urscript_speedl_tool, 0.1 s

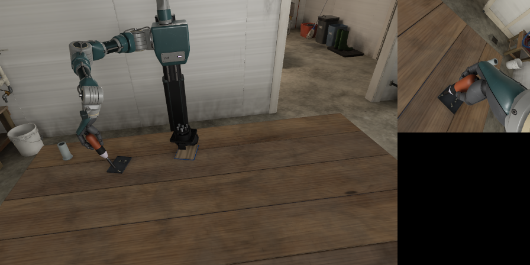R -477 595 835, 29 96 0, -95 29 -10, 26, tips 16 24 125, 24 66 126, 6 65 125, -10 43 56, -22 42 51. Base. Camera 761, -3 56 83, 100 6 0

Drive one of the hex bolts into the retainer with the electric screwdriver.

speedl(in_tool([-0.021, 0.099, 0.004, 0.58, 0.17, 0.43]), a=5)
rq_move(227)
set_thumb([0.000, 0.000, 0.000])
set_index([0.000, 0.000, 0.000])
set_middle([0.000, 0.000, 0.000])
set_ring([0.000, 0.000, 0.000])
set_little([0.000, 0.000, 0.000])
set_base([0.000, 0.000, 0.00])
